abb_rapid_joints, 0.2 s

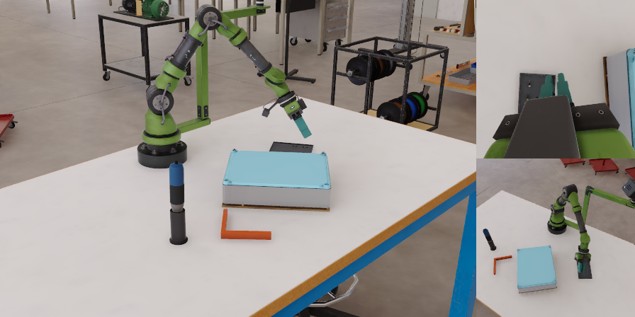R joints -57 28 0 111 -62 26 51, 322 379 81, 50 21 -84, 68 -69 24, 12. Camera 1523 -1155 803, -65 65 -39, 71 71 0
MoveAbsJ [-57.3,27.6,0.2,111.0,-61.6,25.8,50.9], vmax, fine, tool0;
g_MoveTo 11.5;

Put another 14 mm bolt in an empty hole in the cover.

MoveAbsJ [-65.3,27.3,-4.1,115.6,-79.9,24.1,81.2], vmax, fine, tool0;
